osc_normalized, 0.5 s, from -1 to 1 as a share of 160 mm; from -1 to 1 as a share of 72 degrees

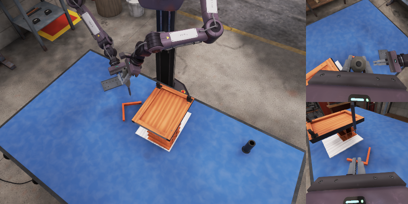R 429 -176 159, 63 53 -56, 64 -77 -1, 4. L 538 -105 343, 29 -51 -81, -87 -50 0, 29. Base. Camera 1208 247 1186, -54 -16 -83, -23 97 -4

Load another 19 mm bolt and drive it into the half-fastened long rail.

[-0.498, -0.382, -0.233, -0.257, 0.312, -0.013, 0.85, 0.262, 0.210, 0.269, -0.001, -0.004, 0.000, 1.00, 0.000, 0.000, 0.000]
